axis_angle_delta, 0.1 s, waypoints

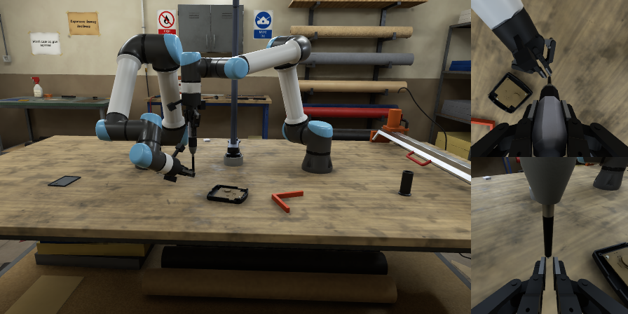R 364 -165 829, -75 44 -49, 51 86 0, 10. L 340 -152 1004, -1 -1 -100, -86 -50 1, 31. Camera 1589 66 1260, -96 -3 -28, -4 100 1

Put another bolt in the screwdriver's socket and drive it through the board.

right position: 1.1 0.2 0.4; rotation: 0.99 -0.01 0.15 0.4
left position: 0.3 0.7 0.1; rotation: 0.25 0.04 0.97 0.4; gripper: 2.2
